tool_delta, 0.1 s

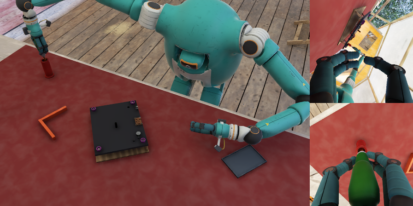R -548 760 1126, 1 100 -2, 69 -2 -73, 19, tips 0 -18 145, 12 19 146, -12 16 146. L 142 812 694, -98 0 20, -12 -80 -58, 8, tips 0 13 130, 12 -12 130, -12 -12 131. Base. Camera 918, 0 70 71, 100 -1 0

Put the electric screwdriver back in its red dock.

R499499516500500500485t500522490i500479491m500486495 L500500500500500500499t500500500i500500500m500500500 B500500500
